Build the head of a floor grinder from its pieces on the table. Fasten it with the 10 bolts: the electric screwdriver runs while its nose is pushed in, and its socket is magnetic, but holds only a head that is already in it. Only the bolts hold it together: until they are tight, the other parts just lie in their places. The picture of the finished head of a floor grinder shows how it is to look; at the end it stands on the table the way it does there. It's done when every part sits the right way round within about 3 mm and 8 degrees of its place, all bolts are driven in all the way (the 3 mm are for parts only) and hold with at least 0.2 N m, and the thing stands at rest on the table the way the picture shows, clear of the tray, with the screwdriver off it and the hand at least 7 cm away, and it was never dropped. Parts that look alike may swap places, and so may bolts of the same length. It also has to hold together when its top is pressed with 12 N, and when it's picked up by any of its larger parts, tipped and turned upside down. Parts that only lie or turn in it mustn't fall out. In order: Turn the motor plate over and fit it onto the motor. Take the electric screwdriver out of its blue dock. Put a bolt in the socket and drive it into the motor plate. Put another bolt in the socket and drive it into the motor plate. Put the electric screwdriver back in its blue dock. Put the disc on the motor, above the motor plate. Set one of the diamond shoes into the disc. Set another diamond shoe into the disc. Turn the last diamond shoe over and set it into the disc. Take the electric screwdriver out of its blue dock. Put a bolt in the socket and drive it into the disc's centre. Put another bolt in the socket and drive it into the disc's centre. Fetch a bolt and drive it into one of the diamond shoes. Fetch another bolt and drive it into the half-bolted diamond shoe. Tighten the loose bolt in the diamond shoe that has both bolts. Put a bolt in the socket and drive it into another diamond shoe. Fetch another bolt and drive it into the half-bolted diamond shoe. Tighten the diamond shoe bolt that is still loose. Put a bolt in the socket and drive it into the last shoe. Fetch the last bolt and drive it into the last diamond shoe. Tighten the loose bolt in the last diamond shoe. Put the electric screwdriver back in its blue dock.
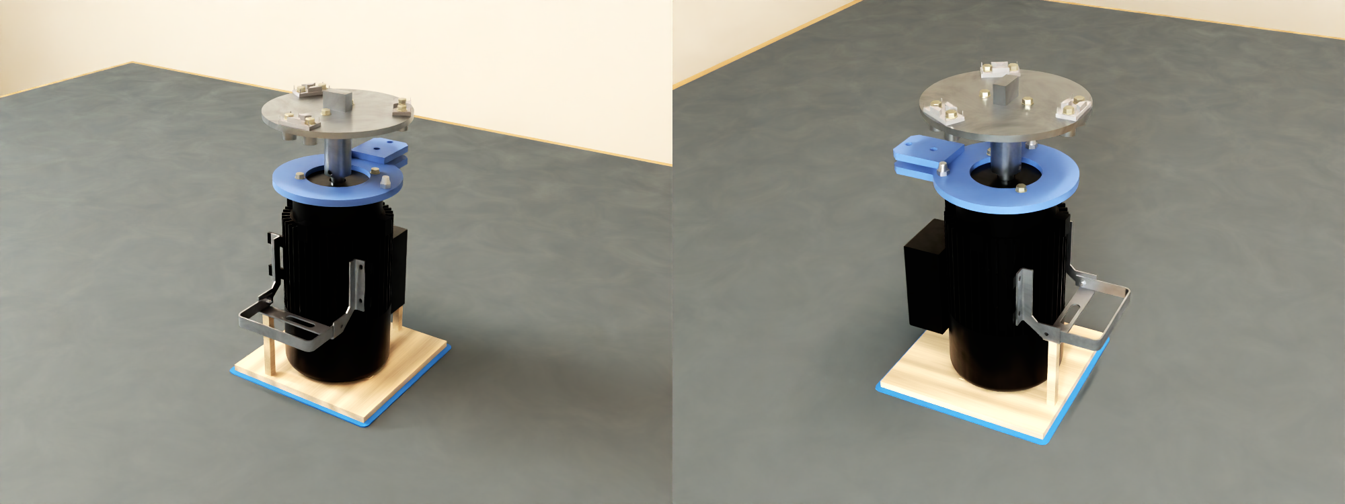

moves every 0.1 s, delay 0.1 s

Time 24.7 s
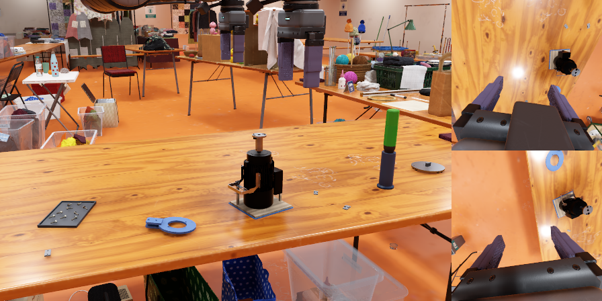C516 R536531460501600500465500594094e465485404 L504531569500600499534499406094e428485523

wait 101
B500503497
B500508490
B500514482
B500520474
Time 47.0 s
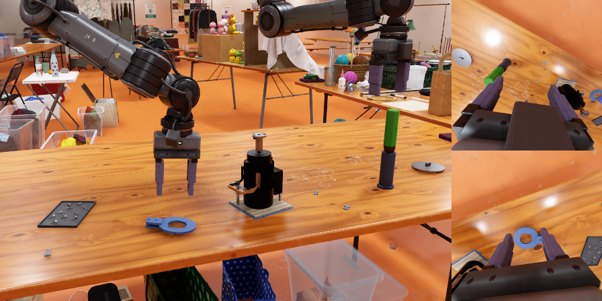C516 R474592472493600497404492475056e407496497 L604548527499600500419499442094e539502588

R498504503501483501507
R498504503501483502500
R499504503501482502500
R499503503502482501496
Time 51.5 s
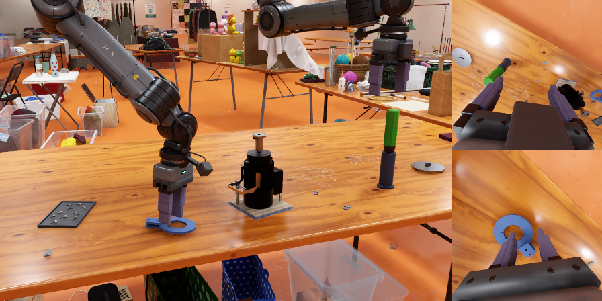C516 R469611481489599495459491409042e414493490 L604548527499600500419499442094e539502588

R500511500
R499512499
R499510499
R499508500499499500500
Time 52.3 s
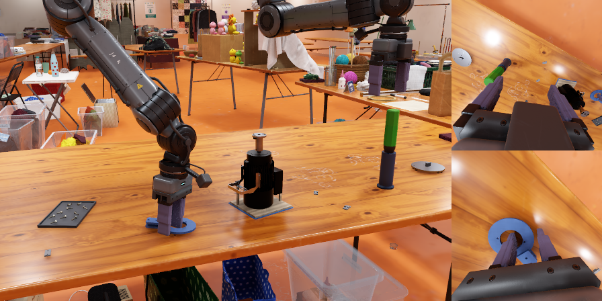C516 R468618481489599494460490409042e419495492 L604548527499600500419499442094e539502588

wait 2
R500500500500500500460
R500500500500500500460
R500500500500500500460
hold
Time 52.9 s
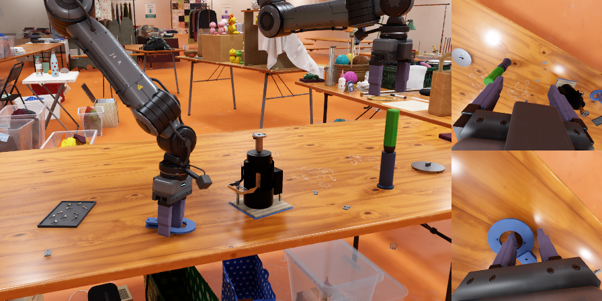C516 R468619481489599494460490409042e420495492 L604548527499600500419499442094e539502588

hold
R500500500500500500466
hold
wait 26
R500497500 L500501501500501499500
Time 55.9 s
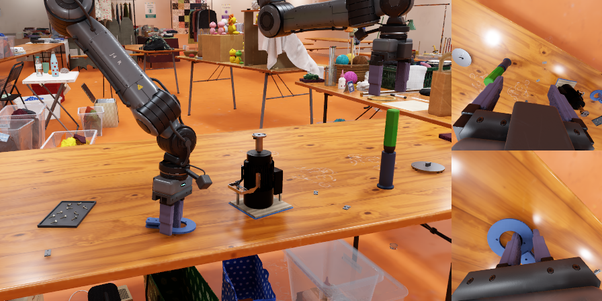C516 R468619481489599494460490409026e420495492 L604548527499600500419499442094e539502588

R500492500e491500500 L499502501501501497500
R500483500 L499502501502503494500
R499474501 L500502502502504492500
R499468505503502497500 L501503502503506489500
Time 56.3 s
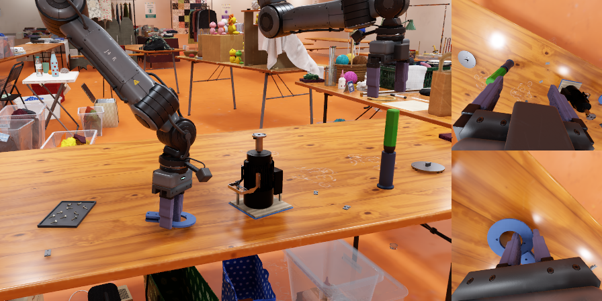C516 R468613481489599494460490409026e416494491 L603548527506600502417506445094e539502591

R499467512506504493500 L500504503504507486500
R499471514508505490500 L499503503505508485500
R500476514510506488500 L499503503506508485500
R502477513511507487500 L500502502506508485500
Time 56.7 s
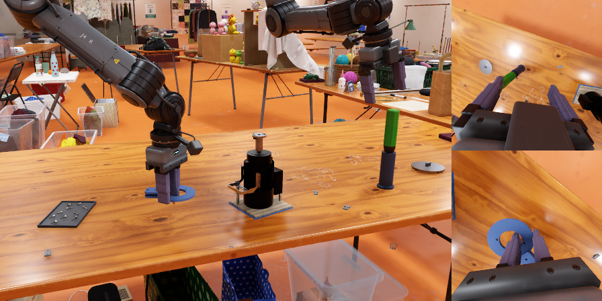C516 R468600486501600503454504411026e402491489 L604550529528596507415528455094e545501603

R502477513511506488500 L500502503506508485497
R501478512511506488500 L499502503507507485500
R501477512512506488500 L499502502508507485500
R501476512512506488500 L498502502508507486507
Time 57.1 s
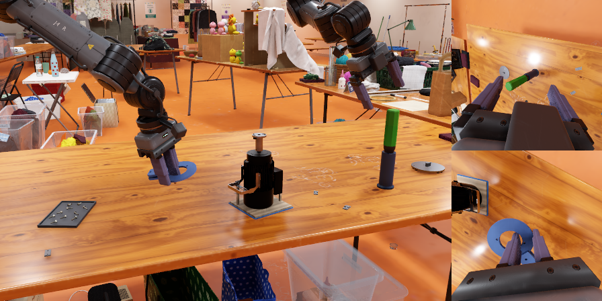C516 R468589492521596519449527419026e389487489 L604550530551585512420552469091e562493611

R501476512512506488500 L497501503508507486500
R500477513513506489500 L496501503508506488500
R500476512513506489500 L493503503507505491496
R501475512513505489500e483493507 L484505503504506497500
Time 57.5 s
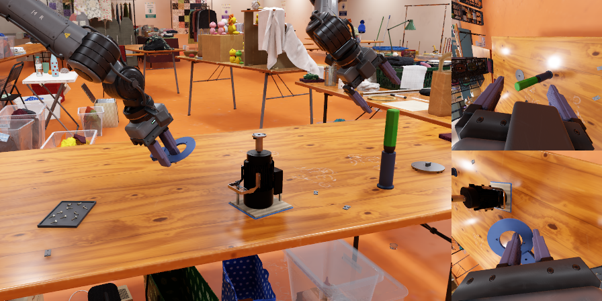C516 R469579498539586533448551431026e379482490 L603550531569571516431570484091e578482606

R500475513513505490500 L474507503502509503494
R500475513514505490500 L470507502500512507504
R500475512514505489500 L472504500499515509506
R500475512514504489500 L475502498499516509500
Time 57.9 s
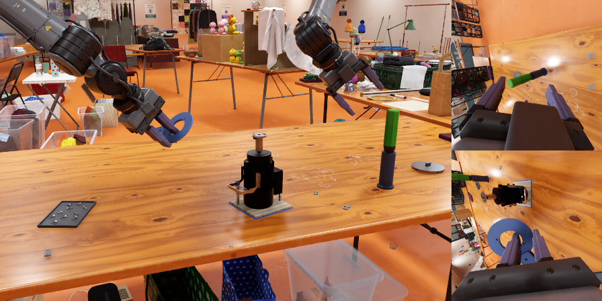C516 R469567503555570545453571448026e372479492 L592553532567574506426567497083e579480607

R500475512514504490500 L476501498499516508500
R499475511514504490500 L476500498498517508500
R499475512514503490500 L476500498497517507497
R499475512514503491500 L476501498497517507507
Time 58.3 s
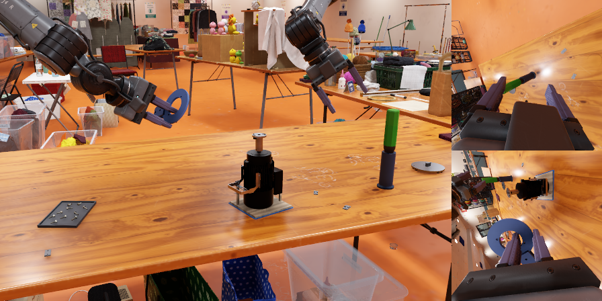C516 R469556508568550554463587467026e366476495 L581553530556582489420557516080e577481617

R499475510514503491500 L477500497497517506500
R498477510513502492500 L475499498497517506500
R498479509510501494500 L476498498496517505497
R499482508507501496500 L476499498496517505507
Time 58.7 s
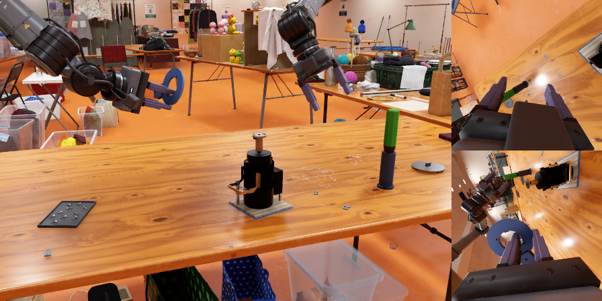C516 R468545513575529560473595487026e363475497 L570553529543586472421551534080e574480626

R499486506504500497500 L477499498496518504505
R499492504 L476499499495518504500e502491513
L476498498494517504506
L475499499494517503500
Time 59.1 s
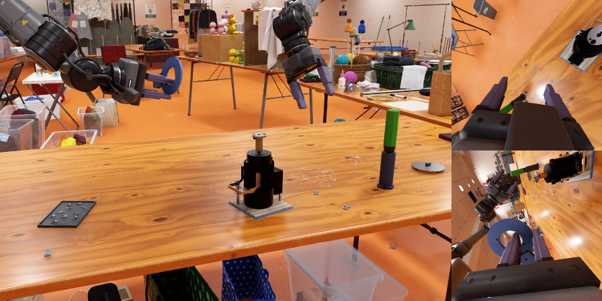C516 R467540515576524561476597491026e361473498 L559552528528585456430550551076e575476632

L476499498494517502500
R500499500 L476498498493517502500
L475498499492517502497
L476498499492517502507
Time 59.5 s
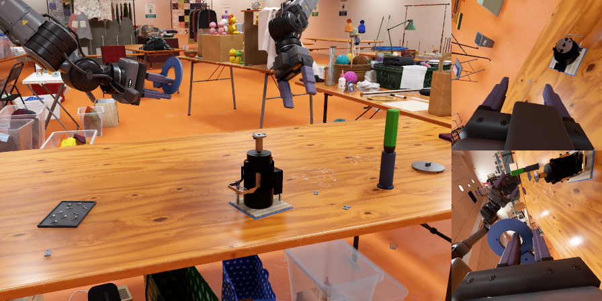C516 R467540515576524561476597491026e361473498 L548552527512581442444553563070e577473635

L476498499492516501500
L476497500491516501500
L475497500490516501497
L476497499490516500507
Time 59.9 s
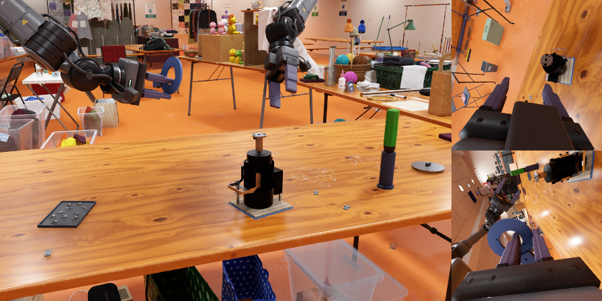C516 R467540515576524561476597491026e361473498 L536550526494572431459561568070e578471637

L476497499490515500505
L476497499489515500500
L475497500489515500500
L475496500488514499500
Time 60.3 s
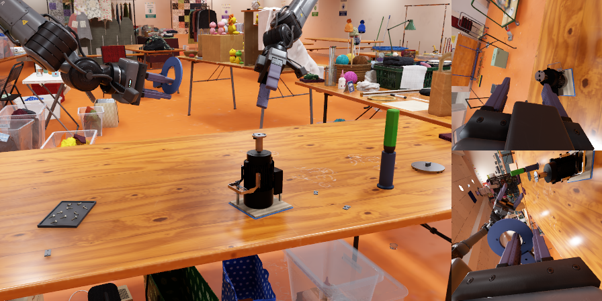C516 R467540515576524561476597491026e361473498 L525549526477560424476572565066e577471638

L476496500487514499497
L476496501487513499500
L476496501487512499500
L475496501487512499500
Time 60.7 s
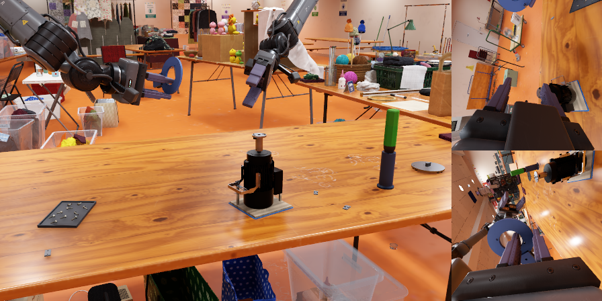C516 R467540515576524561476597491026e361473498 L514547526462546420490584553062e576473637

L476496500486512499497
L477496501485512499507
L477496501485511499500
L477496501485510499500
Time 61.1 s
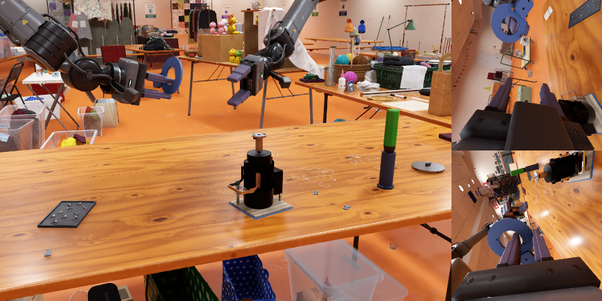C516 R467540515576524561476597491026e361473498 L503545527447528420499594534059e573477634

L476495501485510499496
L476495501484510500500
L477496501484509500495
L477497502484508500505
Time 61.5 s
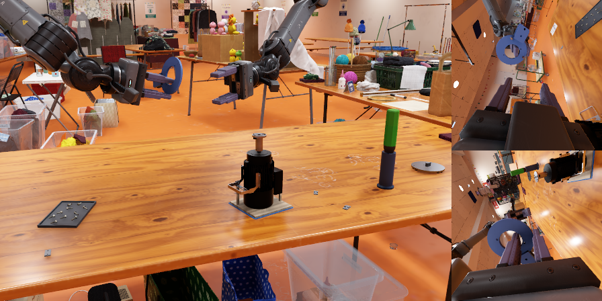C516 R467540515576524561476597491026e361473498 L492542527436510424504599510054e570482629

L477496502483507500500
L477496502483507500500
L477496502483506500495
L474496502483506500500
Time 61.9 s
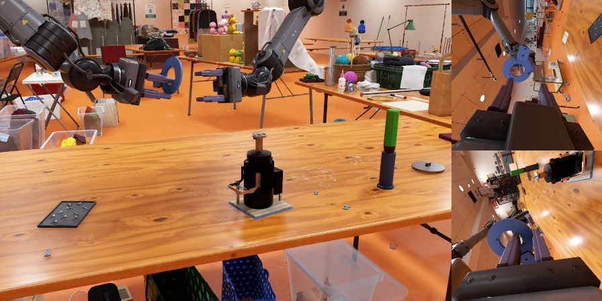C516 R467540515576524561476597491026e361473498 L481540529428491432504599483054e566488622

L469495501484505500494
L467494497489503501504
L467494492495502501500
L475495491498501500500
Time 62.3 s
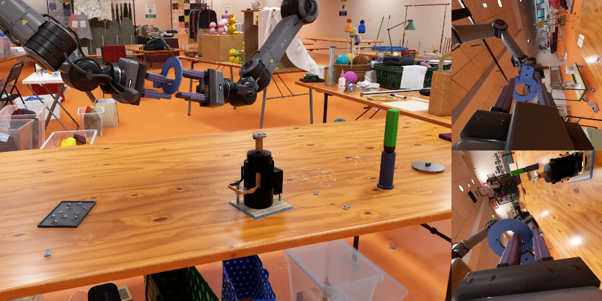C516 R467540515576524561476597491026e361473498 L467538528424477439501593463048e559494614

L485496492
L493498495
hold
hold
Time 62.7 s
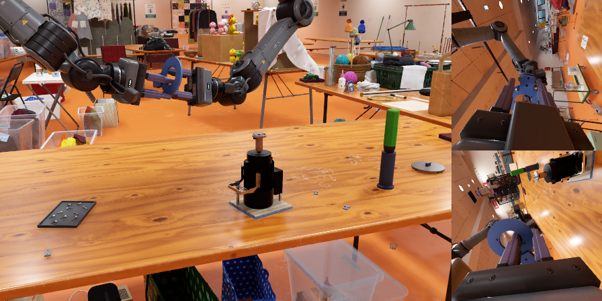C516 R467540515576524561476597491026e361473498 L461536525423477440501593462048e555496610

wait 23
L499500500
L496499498
L492499495500499500500
L491499494
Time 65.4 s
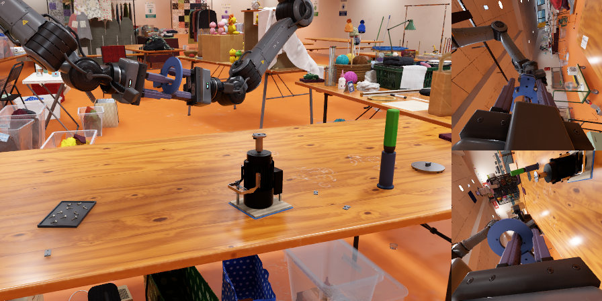C516 R467540515576524561476597491026e361473498 L460536525424477440501593462048e555497610

L492499496500499499500
L495498497
L497499498
L498500499
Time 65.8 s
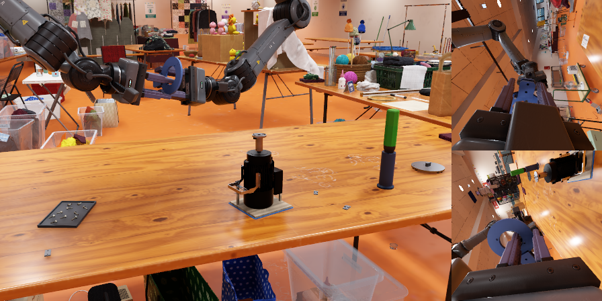C516 R467540515576524561476597491026e361473498 L457536523424477439502593462048e552498609

L498500499
hold
L500500500
L501500500500500500460
L500500500499500500460
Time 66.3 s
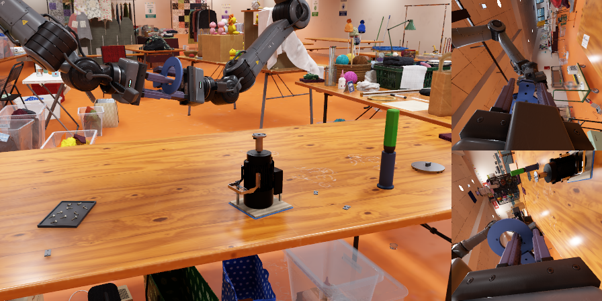C516 R467540515576524561476597491026e361473498 L456536523424477439502593462048e552498609

L500500500499500500460
L500500500500500500500
L500500500500500500460
hold
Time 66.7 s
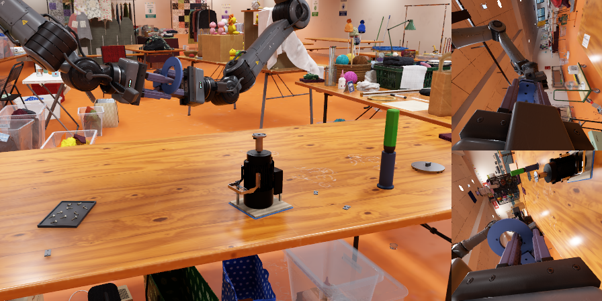C516 R467540515576524561476597491026e361473498 L456536523424477439502592462030e552498609

L500500500500500500500
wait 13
R500500500500500500515
hold
hold
hold
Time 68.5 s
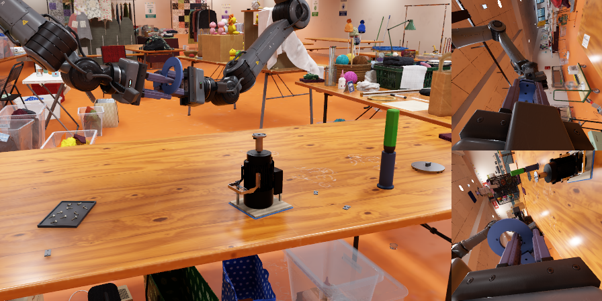C516 R467540515576524561477597491026e361473498 L457536523424477439502592462030e552498609

hold
hold
R499500499
R497499497
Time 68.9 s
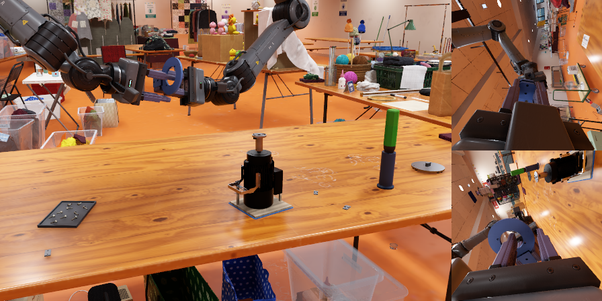C516 R467540515576524561477597491041e361473498 L457536523424477439502593462030e552498609

R493498495
R488496491
R484494487
R482491485
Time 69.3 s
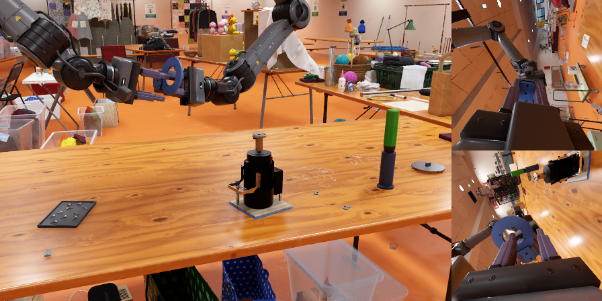C516 R463538512576524561476597491041e360471497 L457536523424477439502593462030e552498609

R484486487 L501499500
R491482493 L504500503
R497480498 L510502507
R500485500 L519505510500500498500
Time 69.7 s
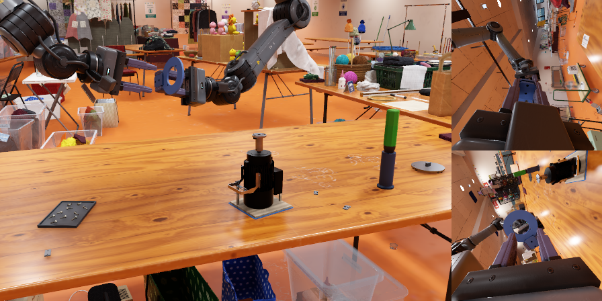C516 R458532508576524561476597491041e355463494 L458536524424477439502593462030e552498609

R500491500 L524506509500499495500
L524507504500499490500
R500499500 L520507499500499485500
L517506497500499483500
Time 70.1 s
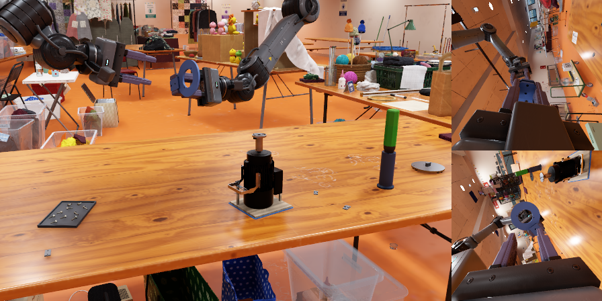C516 R458528508576524561476597491041e353460494 L468539526423486438514592463030e560494613

L516506498500499482500
L516507499500500482500
L517507499501501482500
L517506498501501482500
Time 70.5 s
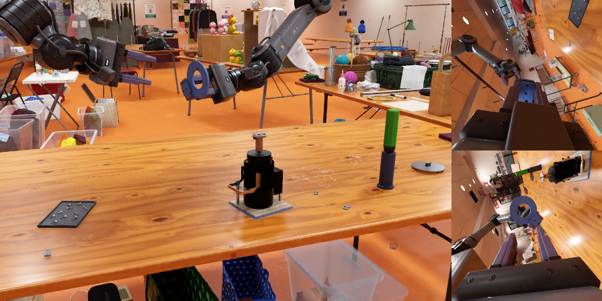C516 R458528508576524561477597491041e353460494 L475543526422509438539585464030e569488613

L517506498500502482500
L517506499500503483500
L518506499501503483500
L518506500501503483500
